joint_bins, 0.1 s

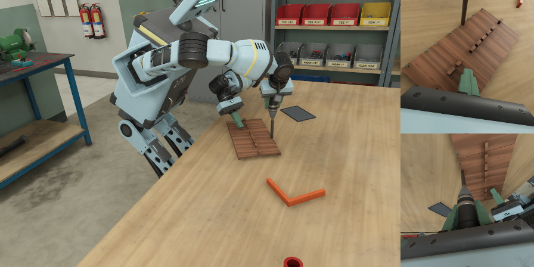R joints 145 24 -125 80 -34 67 93, 548 -95 158, -23 39 -89, -86 -51 0, 36. L joints 87 15 -90 126 16 -91 73, 399 -58 27, 59 -34 -73, -50 -87 0, 0. Torso joints 345. Base. Camera 847 -1254 674, -42 78 -47, 89 44 -7

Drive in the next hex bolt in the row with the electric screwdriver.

129 129 129 127 128 131 127 1 128 128 128 128 128 128 128 0 128 128 128 128
